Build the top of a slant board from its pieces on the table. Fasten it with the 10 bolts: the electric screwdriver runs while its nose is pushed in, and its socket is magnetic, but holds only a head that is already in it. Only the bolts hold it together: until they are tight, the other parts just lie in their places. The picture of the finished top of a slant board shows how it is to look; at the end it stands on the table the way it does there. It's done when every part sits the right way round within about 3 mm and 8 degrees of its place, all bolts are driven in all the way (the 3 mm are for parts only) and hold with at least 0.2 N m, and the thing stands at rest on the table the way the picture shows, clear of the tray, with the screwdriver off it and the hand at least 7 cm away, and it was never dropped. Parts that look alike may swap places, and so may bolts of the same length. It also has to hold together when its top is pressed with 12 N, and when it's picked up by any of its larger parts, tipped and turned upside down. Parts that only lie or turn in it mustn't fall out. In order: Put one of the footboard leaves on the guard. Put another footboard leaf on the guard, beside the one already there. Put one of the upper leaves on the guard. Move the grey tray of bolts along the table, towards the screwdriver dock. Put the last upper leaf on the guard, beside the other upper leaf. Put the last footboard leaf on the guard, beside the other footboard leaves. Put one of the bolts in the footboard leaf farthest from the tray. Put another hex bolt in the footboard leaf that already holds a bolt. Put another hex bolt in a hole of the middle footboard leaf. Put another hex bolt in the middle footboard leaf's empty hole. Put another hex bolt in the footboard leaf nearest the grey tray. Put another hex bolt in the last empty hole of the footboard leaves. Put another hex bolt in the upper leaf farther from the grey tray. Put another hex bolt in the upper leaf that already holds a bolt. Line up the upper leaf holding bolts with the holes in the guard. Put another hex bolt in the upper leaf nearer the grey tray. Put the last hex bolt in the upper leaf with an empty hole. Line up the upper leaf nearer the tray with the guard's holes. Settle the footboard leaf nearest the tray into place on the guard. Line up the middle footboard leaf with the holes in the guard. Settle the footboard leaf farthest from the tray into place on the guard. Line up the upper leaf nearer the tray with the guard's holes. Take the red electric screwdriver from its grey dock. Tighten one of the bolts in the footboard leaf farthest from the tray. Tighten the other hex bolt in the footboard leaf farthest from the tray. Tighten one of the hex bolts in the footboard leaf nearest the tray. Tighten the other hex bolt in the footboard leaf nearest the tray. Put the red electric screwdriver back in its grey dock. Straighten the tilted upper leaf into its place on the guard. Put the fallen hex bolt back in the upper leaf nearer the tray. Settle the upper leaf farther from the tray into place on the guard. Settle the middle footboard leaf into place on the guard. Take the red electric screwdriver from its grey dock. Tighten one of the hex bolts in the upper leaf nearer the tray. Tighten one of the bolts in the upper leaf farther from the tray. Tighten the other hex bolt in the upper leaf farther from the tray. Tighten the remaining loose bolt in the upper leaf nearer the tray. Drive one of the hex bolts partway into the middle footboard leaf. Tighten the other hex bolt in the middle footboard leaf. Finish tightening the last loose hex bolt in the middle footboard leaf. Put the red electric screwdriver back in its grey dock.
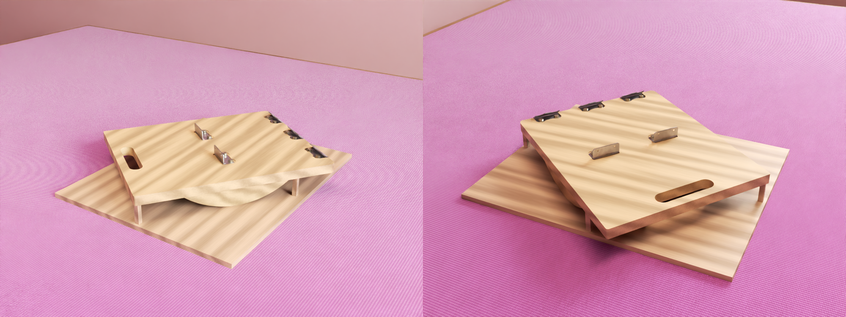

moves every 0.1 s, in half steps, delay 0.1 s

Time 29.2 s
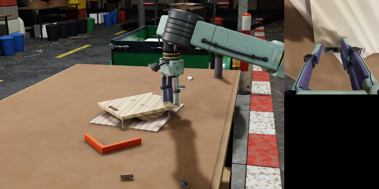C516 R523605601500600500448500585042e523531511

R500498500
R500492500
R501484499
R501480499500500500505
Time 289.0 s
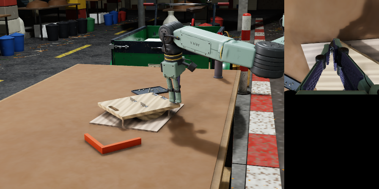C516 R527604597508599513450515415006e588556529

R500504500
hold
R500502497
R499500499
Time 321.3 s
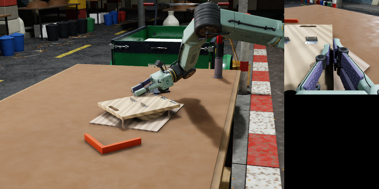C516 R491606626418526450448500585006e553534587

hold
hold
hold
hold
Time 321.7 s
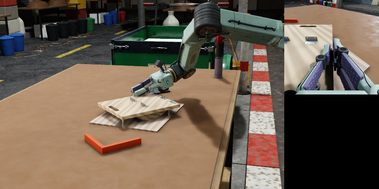C516 R491606627418526450448500585005e553534588

hold
hold
hold
hold
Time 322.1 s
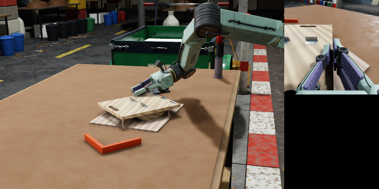C516 R491606627418526450448500585005e553534588

hold
hold
hold
R500498500
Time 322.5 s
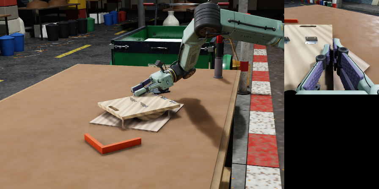C516 R491606627418526450448500585005e553534588

R500488500503500494500
R500474500507500487500
R497462497519500471500
R499460493527502454500e535464416
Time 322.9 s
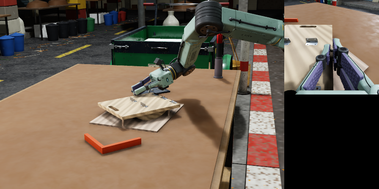C516 R491604626419531451448500585005e554531585

R509464486532514444500e545496375
R520472478532528447500e558516356
R533480468527542454500
R543488464520550461500
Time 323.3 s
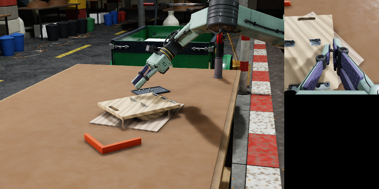C516 R493597624433567467456500590005e563528563

R547496462516554465500
R549502461515554463500
R547502462512552461500
R547502465509552461500
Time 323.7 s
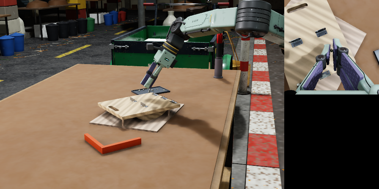C516 R502595616448586499491496600005e580528540

R547506468503554460500e527536465
R547508468501554460500
R546508472496552459500
R544508477495548460500
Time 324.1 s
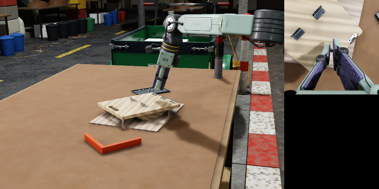C516 R512596609477596516527490596005e587534532

R541514479492542466500
R533522482490534473500
R517530489493520484500
R507532496
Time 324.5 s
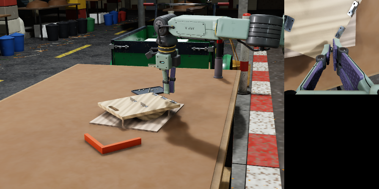C516 R520598604505599515551485585005e584537534

R503522500499502499500
hold
R500500500
hold
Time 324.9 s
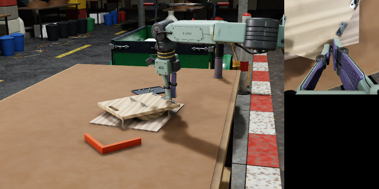C516 R521603604508599513554485583005e582539535

hold
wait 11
R499504499
R499508499
R499510499
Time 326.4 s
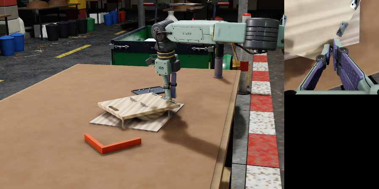C516 R521603604508599513554485583005e582539534

R499506499
R499504499
R500504500
R501504499
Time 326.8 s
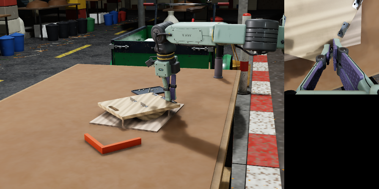C516 R521605603508599513554485583005e582540534

hold
hold
R499498501
hold
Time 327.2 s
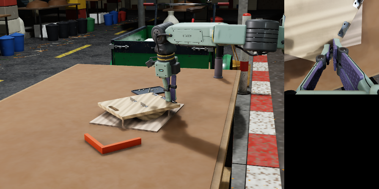C516 R521605603508599513554485583005e582540534

R499500499
hold
R497502500
hold
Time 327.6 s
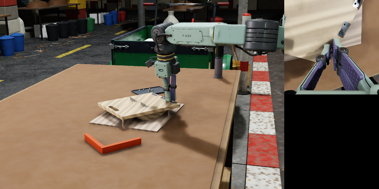C516 R521605603508599513554484583005e582540534

R497502497
R496500496
R496500499
R496500499
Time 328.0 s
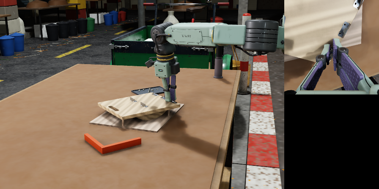C516 R521605603509599513554484583005e582540534

R497502497
hold
R500502497
hold
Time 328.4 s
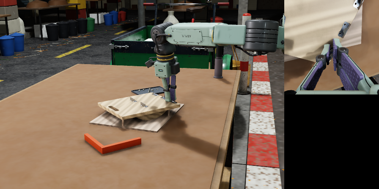C516 R521605603509599513554484583005e582540534

R501502499
hold
R501502501
hold
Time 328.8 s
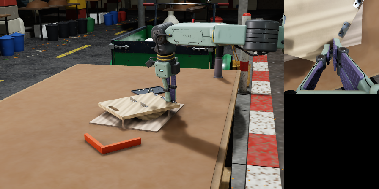C516 R521605603508599513554485583005e582540534

R499502501
R499500499
hold
hold
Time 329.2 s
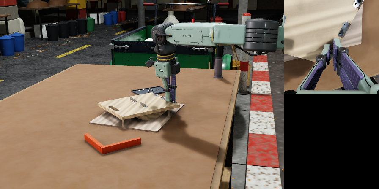C516 R521605603508599513554485583005e582540534

hold
hold
hold
hold
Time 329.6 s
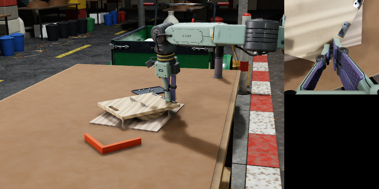C516 R521605603508599513554485583005e582540534

hold
hold
hold
hold
